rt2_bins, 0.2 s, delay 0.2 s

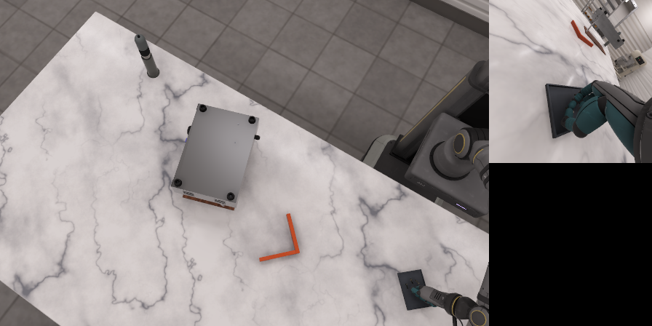R 546 89 759, 0 0 -100, -10 -99 0, 0, tips 15 34 89, 16 46 90, 5 38 54. Base. Camera 839 -379 2072, -27 -17 -95, -54 84 0

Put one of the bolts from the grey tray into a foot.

0 128 128 132 128 128 128 255 128 129 128 128 127 128 128 128 128 128 128 128
